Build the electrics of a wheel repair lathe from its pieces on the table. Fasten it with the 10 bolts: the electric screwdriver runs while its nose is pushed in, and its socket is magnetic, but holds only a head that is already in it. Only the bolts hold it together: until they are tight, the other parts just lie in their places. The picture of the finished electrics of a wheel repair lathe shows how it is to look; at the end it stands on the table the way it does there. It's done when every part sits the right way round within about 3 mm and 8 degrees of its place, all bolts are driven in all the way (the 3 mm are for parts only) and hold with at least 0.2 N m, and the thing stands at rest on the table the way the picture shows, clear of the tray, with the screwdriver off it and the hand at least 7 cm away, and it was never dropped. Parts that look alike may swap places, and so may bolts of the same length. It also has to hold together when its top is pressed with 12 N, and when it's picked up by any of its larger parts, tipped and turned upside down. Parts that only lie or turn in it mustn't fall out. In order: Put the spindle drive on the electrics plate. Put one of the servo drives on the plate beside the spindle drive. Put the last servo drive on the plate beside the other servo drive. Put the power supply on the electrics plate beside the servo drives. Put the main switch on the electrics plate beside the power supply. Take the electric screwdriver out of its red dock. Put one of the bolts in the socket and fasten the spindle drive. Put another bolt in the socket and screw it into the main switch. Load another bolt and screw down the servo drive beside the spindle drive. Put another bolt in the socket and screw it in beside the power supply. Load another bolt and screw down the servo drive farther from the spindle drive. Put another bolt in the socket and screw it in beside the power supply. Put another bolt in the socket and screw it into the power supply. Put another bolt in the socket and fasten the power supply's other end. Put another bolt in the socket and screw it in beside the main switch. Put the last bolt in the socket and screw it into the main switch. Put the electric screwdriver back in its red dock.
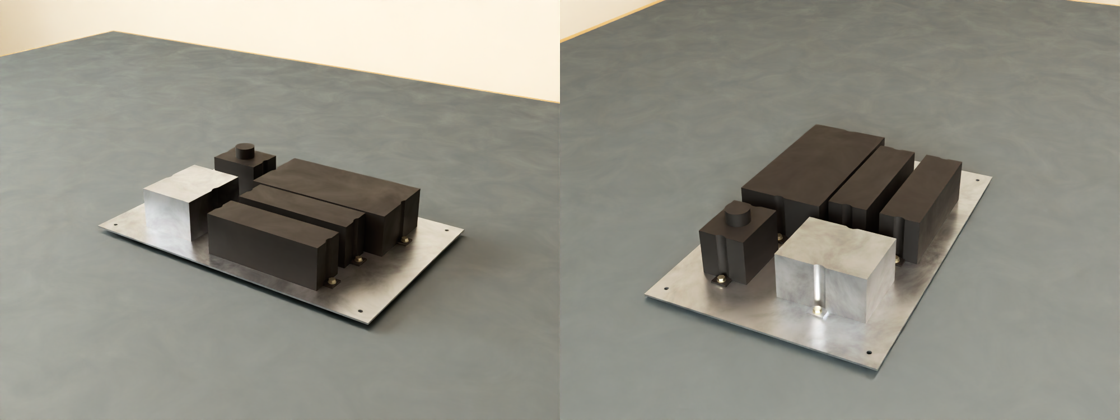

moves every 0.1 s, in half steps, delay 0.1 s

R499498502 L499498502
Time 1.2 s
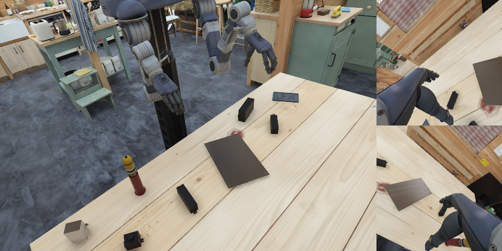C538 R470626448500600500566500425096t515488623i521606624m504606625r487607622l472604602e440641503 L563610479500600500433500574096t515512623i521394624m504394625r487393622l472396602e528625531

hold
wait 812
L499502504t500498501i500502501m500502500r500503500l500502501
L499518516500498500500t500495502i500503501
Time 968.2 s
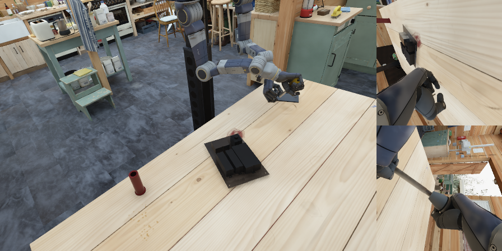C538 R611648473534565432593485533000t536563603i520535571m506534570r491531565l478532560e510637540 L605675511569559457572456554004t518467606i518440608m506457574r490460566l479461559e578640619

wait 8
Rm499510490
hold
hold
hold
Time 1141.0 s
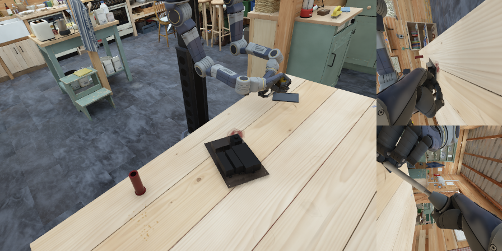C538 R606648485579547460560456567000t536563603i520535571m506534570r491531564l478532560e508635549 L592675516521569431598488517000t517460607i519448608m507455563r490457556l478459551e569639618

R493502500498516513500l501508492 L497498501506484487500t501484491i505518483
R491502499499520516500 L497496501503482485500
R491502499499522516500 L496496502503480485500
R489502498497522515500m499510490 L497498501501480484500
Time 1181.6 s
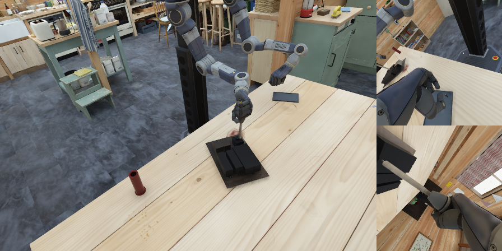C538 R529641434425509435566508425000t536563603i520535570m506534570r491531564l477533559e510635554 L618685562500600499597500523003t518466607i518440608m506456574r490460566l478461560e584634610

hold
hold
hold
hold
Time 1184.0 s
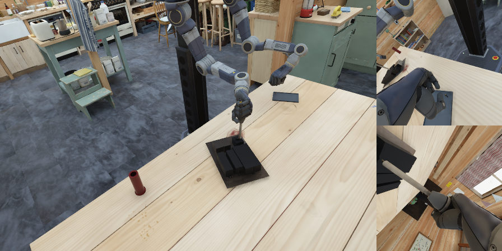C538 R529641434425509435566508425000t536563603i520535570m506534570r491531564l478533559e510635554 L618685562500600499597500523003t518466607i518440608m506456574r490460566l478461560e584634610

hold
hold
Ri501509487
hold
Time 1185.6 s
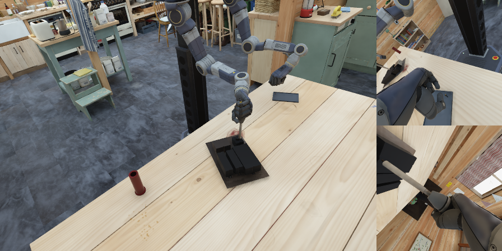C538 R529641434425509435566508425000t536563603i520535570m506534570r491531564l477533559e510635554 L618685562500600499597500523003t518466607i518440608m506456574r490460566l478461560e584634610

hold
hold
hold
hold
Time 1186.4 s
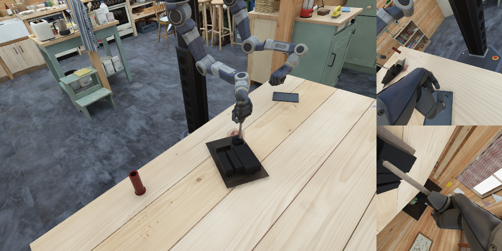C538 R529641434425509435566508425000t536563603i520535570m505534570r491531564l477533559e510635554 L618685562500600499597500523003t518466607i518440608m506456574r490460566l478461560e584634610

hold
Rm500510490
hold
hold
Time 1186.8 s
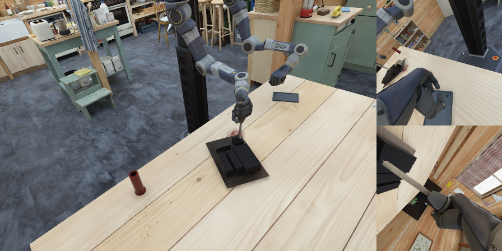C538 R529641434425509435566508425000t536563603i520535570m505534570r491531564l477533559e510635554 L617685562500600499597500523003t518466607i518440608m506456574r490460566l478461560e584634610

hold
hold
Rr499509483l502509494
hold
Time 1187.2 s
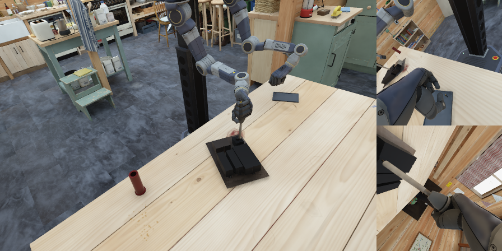C538 R529641434425509435566508425000t536563603i520535570m505534570r491531564l478533559e510635554 L618685562500600499597500523003t518466607i518440608m506456574r490460566l478461560e584634610

hold
hold
Ri501509487
hold
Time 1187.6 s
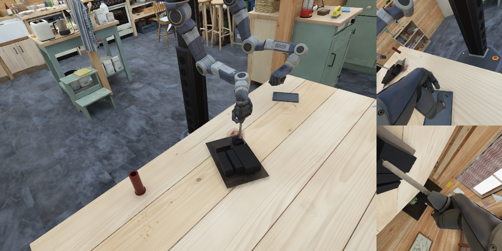C538 R529641434425509435566508425000t536563603i520535570m505534570r491531564l478533559e510635554 L618685562500600499597500523003t518466607i518440608m506456574r490460566l478461560e584634610

hold
hold
Rl501509495
hold
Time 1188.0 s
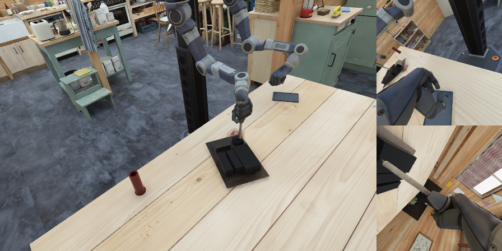C538 R529641434425509435566508425000t536563603i520535570m505534570r491531564l478533559e510635554 L618685562500600499597500523003t518466607i518440608m506456574r490460566l478461560e584634610

hold
hold
hold
hold
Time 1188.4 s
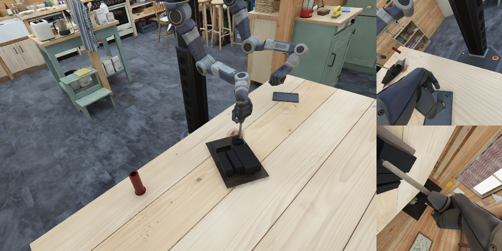C538 R529641434425509435566508425000t536563603i520535570m505534570r491531564l478533559e510635554 L618685562500600499597500523003t518466607i518440608m506456574r490460566l478461560e584634610

hold
Rm500510490
hold
Rr500509484
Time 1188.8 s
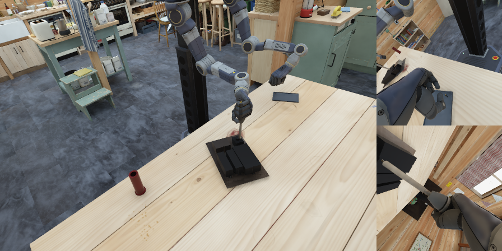C538 R529641434425509435566508425000t536563603i520535570m505534570r491531564l478533559e510635554 L618685562500600499597500523003t518466607i518440608m506456574r490460566l478461560e584634610

hold
hold
hold
hold
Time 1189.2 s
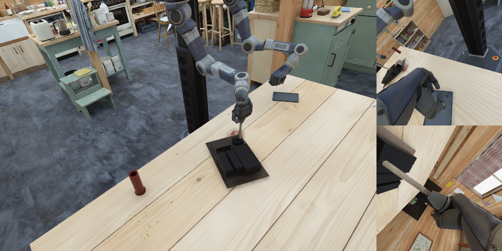C538 R529641434425509435566508425000t536563603i520536570m505534570r491531564l478533559e510635554 L618685562500600499597500523003t518466607i518440608m506456574r490460566l478461560e584634610

hold
hold
hold
hold
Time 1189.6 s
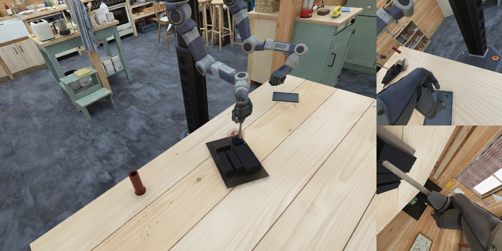C538 R529641434425509435566508425000t536563603i520536570m505534570r491531564l478533559e510635554 L618685562500600499597500523003t518466607i518440608m506456574r490460566l478461560e584634610

hold
hold
hold
hold
hold
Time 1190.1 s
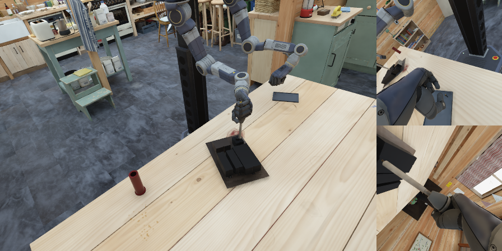C538 R529641434425509435566508425000t536563603i520536570m505534570r491531564l478533559e510635554 L618685562500600499597500523003t518466607i518440608m506456574r490460566l478461560e584634610

hold
hold
hold
hold
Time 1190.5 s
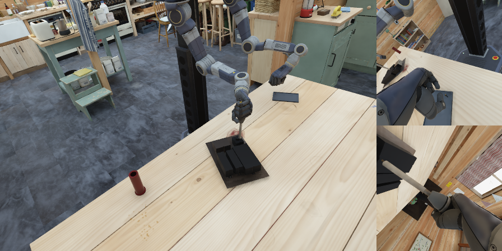C538 R529641434425509435566508425000t536563603i520536570m505534570r491531564l478533559e510635554 L618685562500600499597500523003t518466607i518440608m506456574r490460566l478461560e584634610

Rr500509483
hold
hold
hold
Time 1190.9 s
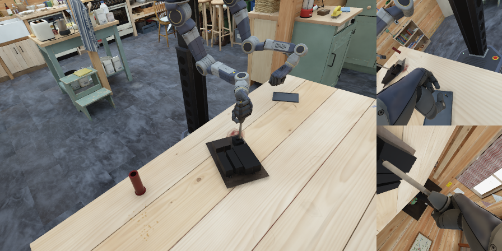C538 R529641434425509435566508425000t536563603i520535570m506534570r491531564l478533559e510635554 L618685562500600499597500523003t518466607i518440608m506456574r490460566l478461560e584634610

hold
hold
Ri501508487
hold
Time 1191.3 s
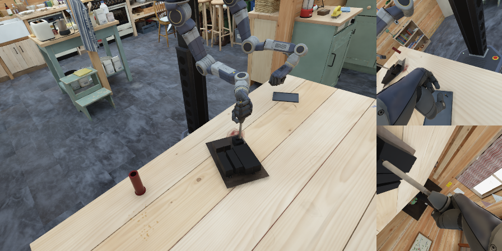C538 R529641434425509435566508425000t536563603i520535570m506534570r491531564l478533559e510635554 L618685562500600499597500523003t518466607i518440608m506456574r490460566l478461560e584634610

hold
hold
hold
hold
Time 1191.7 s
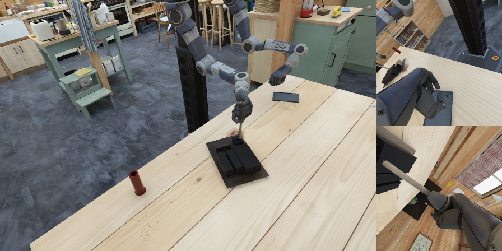C538 R529641434425509435566508425000t536563603i520535570m506534570r491531564l478533559e510635554 L618685562500600499597500523003t518466607i518440608m506456574r490460566l478461560e584634610

hold
Rl500508494
Rr499509483
hold
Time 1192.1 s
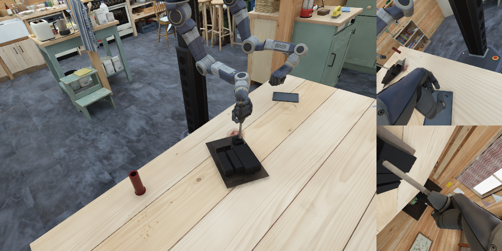C538 R529641434425509435566508425000t536563603i520535570m506534570r491531564l477532559e510635554 L618685562500600499597500523003t518466607i518440608m506456574r490460566l478461560e584634610

hold
hold
Rl502509495
Rr500509484
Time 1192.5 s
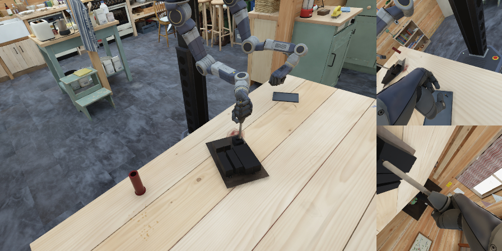C538 R529641434425509435566508425000t536563603i520535570m506534570r491531564l477532559e510635554 L618685562500600499597500523003t518466607i518440608m506456574r490460566l478461560e584634610

hold
hold
hold
hold
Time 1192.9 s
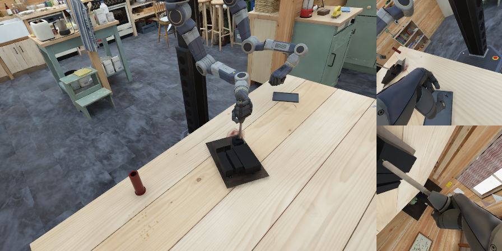C538 R529641434425509435566508425000t536563603i520535570m506534570r491531564l477532559e510635554 L618685562500600499597500523003t518466607i518440608m506456574r490460566l478461560e584634610

hold
hold
hold
hold
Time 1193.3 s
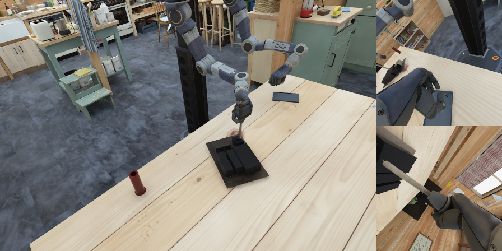C538 R529641434425509435566508425000t536563603i520535570m506534570r491531564l477532559e510635554 L618685562500600499597500523003t518466607i518440608m506456574r490460566l478461560e584634610

hold
hold
hold
hold
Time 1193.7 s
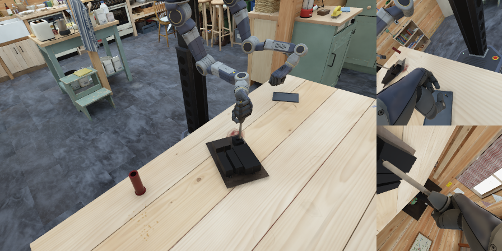C538 R529641434425509435566508425000t536563603i520535570m506534570r491531564l477532559e510635554 L618685562500600499597500523003t518466607i518440608m506456574r490460566l478461560e584634610

hold
hold
hold
hold
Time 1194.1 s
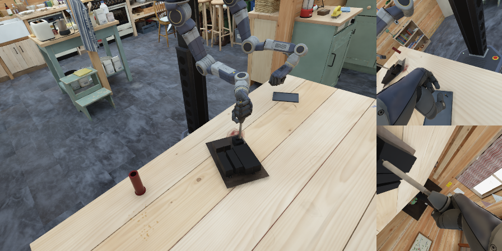C538 R529641434425509435566508425000t536563603i520535570m506534570r491531564l477532559e510635554 L618685562500600499597500523003t518466607i518440608m506456574r490460566l478461560e584634610

Rl502509494
hold
hold
hold
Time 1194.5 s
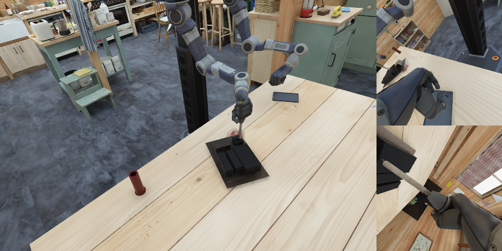C538 R529641434425509435566508425000t536563603i520535570m506534570r491531564l478532559e510635554 L618685562500600499597500523003t518466607i518440608m506456574r490460566l478461560e584634610

Rl502509495
Rr499509485
hold
hold
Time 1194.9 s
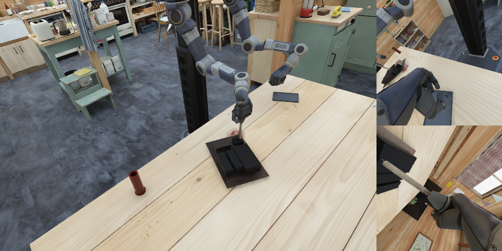C538 R529641434425509435566508425000t536563603i520535570m506534570r491531564l478533559e510635554 L618685562500600499597500523003t518466607i518440608m506456574r490460566l478461560e584634610

hold
hold
hold
hold
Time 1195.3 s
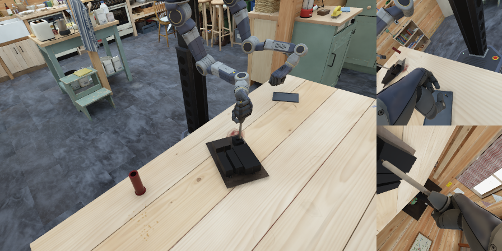C538 R529641434425509435566508425000t536563603i520535570m506534570r491531564l478533559e510635554 L618685562500600499597500523003t518466607i518440608m506456574r490460566l478461560e584634610

hold
hold
Rr500509484
Rl501509495
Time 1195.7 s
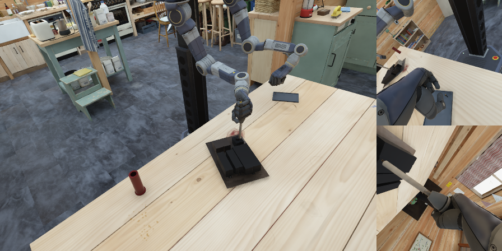C538 R529641434425509435566508425000t536563603i520535570m506534570r491531564l478533559e510635554 L618685562500600499597500523003t518466607i518440608m506456574r490460566l478461560e584634610

hold
hold
hold
hold
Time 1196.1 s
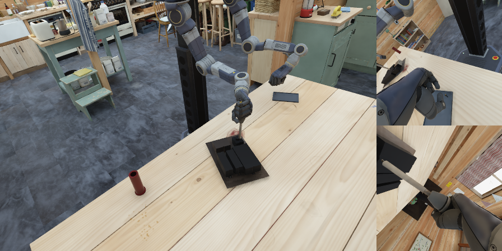C538 R529641434425509435566508425000t536563603i520535570m506534570r491531564l478533559e510635554 L618685562500600499597500523003t518466607i518440608m506456574r490460566l478461560e584634610

hold
hold
hold
hold
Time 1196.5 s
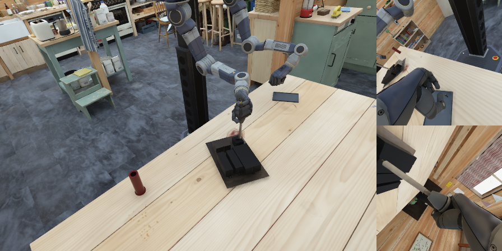C538 R529641434425509435566508425000t536563603i520535570m506534570r491531564l478533559e510635554 L618685562500600499597500523003t518466607i518440608m506456574r490460566l478461560e584634610

hold
hold
hold
hold
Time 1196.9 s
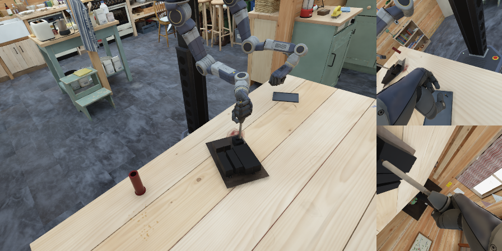C538 R529641434425509435566508425000t536563603i520535570m506534570r491531564l478533559e510635554 L618685562500600499597500523003t518466607i518440608m506456574r490460566l478461560e584634610

hold
hold
hold
hold
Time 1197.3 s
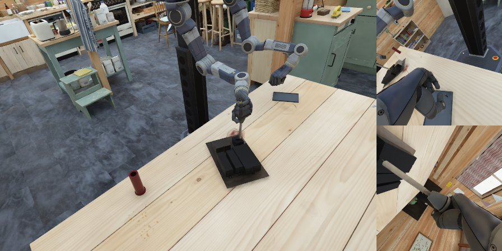C538 R529641434425509435566508425000t536563603i520535570m506534570r491531564l478533559e510635554 L617685562500600499597500523003t518466607i518440608m506456574r490460566l478461560e584634610

hold
hold
hold
Ri502508487
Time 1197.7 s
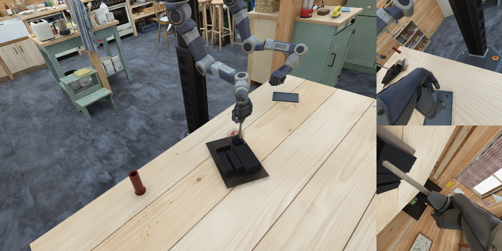C538 R529641434425509435566508425000t536563603i520535570m506534570r491531564l478533559e510635554 L617685562500600499597500523003t518466607i518440608m506456574r490460566l478461560e584634610

hold
hold
hold
hold
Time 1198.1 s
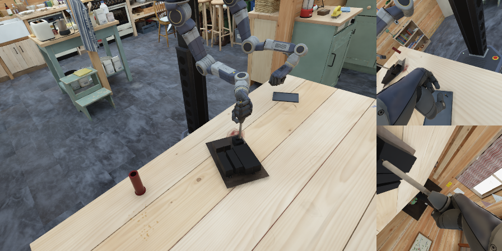C538 R529641434425509435566508425000t536563603i520535570m506534570r491531564l478533559e510635554 L618685562500600499597500523003t518466607i518440608m506456574r490460566l478461560e584634610

hold
hold
Ri501508487
hold
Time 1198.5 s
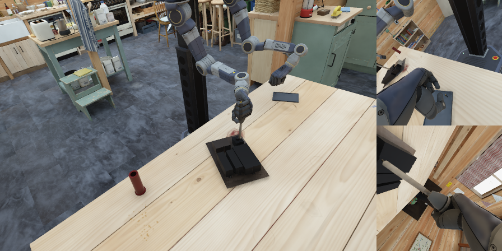C538 R529641434425509435566508425000t536563603i520535570m506534570r491531564l478533559e510635554 L618685562500600499597500523003t518466607i518440608m506456574r490460566l478461560e584634610

hold
hold
hold
hold
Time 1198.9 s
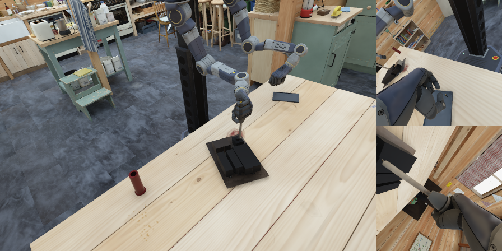C538 R529641434425509435566508425000t536563603i520535570m506534570r491531564l478533559e510635554 L618685562500600499597500523003t518466607i518440608m506456574r490460566l478461560e584634610

hold
hold
hold
hold
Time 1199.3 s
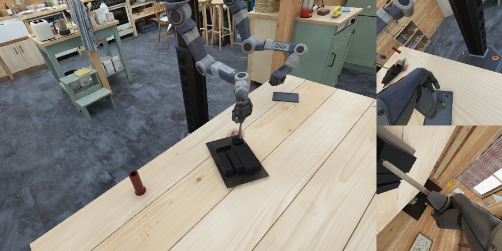C538 R529641434425509435566508425000t536563603i520535570m506534570r491531564l478533559e510635554 L618685562500600499597500523003t518466607i518440608m506456574r490460566l478461560e584634610

hold
Rm499510491
Rr499509484
hold
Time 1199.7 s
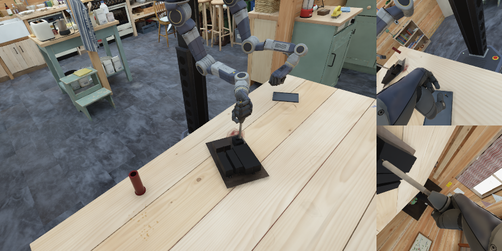C538 R529641434425509435566508425000t536563603i520535570m505534570r491531564l478533559e510635554 L618685562500600499597500523003t518466607i518440608m506456574r490460566l478461560e584634610

hold
hold
hold
Rm500510490l501508494
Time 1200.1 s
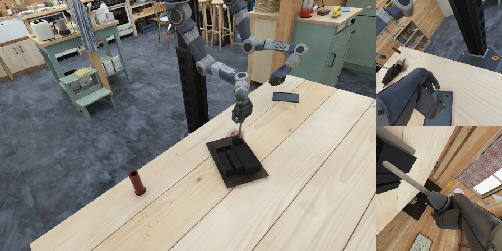C538 R529641434425509435566508425000t536563603i520535570m505534570r491531564l478533559e510635554 L618685562500600499597500523003t518466607i518440608m506456574r490460566l478461560e584634610

hold
hold
Rr500509484
hold
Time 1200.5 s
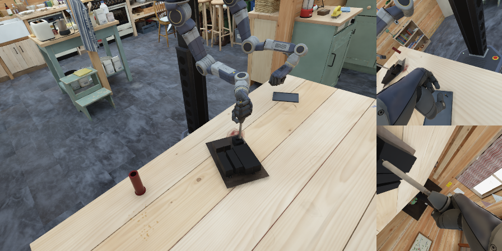C538 R529641434425509435566508425000t536563603i520535570m505534570r491531564l477532559e510635554 L618685562500600499597500523003t518466607i518440608m506456574r490460566l478461560e584634610

Ri501509487
hold
Rl501509495
hold
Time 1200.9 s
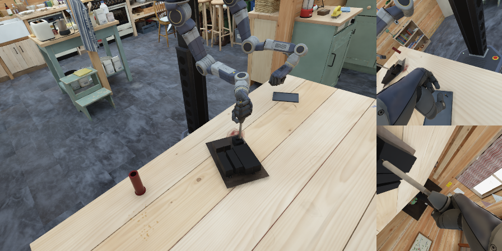C538 R529641434425509435566508425000t536563603i520535570m505534570r491531564l477532559e510635554 L618685562500600499597500523003t518466607i518440608m506456574r490460566l478461560e584634610

hold
Rm500510490
hold
hold
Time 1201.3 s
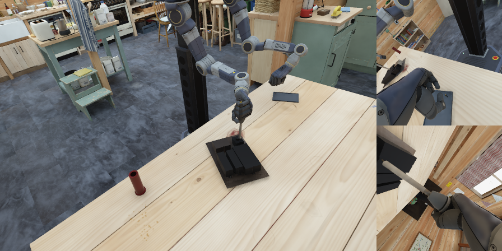C538 R529641434425509435566508425000t536563603i520535570m505534570r491531564l477533559e510635554 L618685562500600499597500523003t518466607i518440608m506456574r490460566l478461560e584634610

hold
hold
hold
hold
